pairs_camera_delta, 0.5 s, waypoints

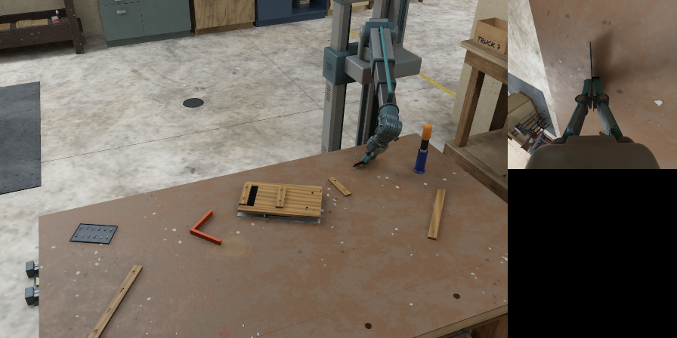R 490 -44 2136, -23 53 82, 48 79 -38, 0. Base. Camera 1209, -2 -83 -56

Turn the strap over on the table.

position x=-6 y=-11 z=+8 rotation rx=-20.7 ry=+7.4 rz=-10.3 grip=+1 | base forward=+0 left=+0 turn_left=+0.0
